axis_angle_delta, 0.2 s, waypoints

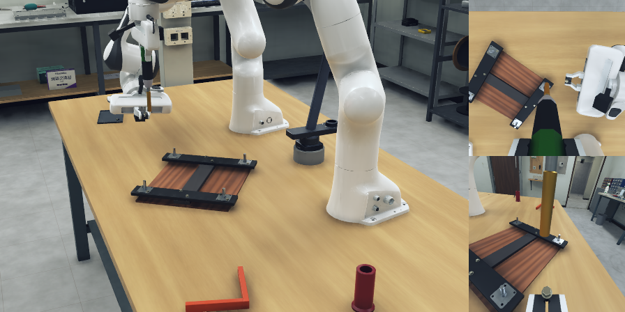R 482 -217 152, 9 97 -25, 99 -6 11, 3. L 479 -151 361, 3 0 -100, 0 -100 0, 30. Camera 908 1616 789, -34 -86 -39, -93 38 -1

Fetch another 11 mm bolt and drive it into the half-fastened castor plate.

right position: -0.3 4.0 0.5; rotation: 0.83 0.45 0.33 9.0; gripper: 0.0
left position: 0.0 0.0 0.1; gripper: 0.0
